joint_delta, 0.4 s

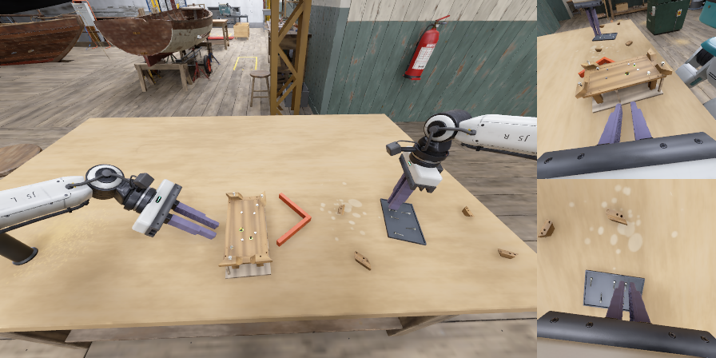R joints 106 54 -123 79 -77 71 -53, 519 -400 799, 0 0 -100, 96 -29 0, 11. L joints 77 59 -97 95 -46 54 -82, 441 140 804, -7 -76 -64, -100 9 0, 20. Torso joints 280. Base. Camera 153 -3 1255, 73 -2 -68, -3 -100 0

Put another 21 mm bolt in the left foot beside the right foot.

R485497500496497486500500 B500500500
